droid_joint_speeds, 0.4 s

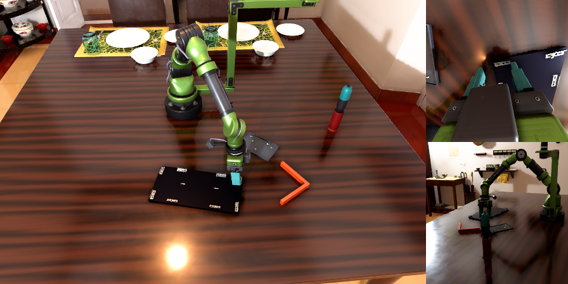R joints -10 40 15 95 -20 50 -62, 437 185 29, 3 10 -99, 97 -26 1, 60. Camera 1111 41 865, -71 6 -70, 9 100 0

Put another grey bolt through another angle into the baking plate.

[0.00, -0.01, 0.00, 0.00, 0.00, 0.02, -0.01, 0.36]
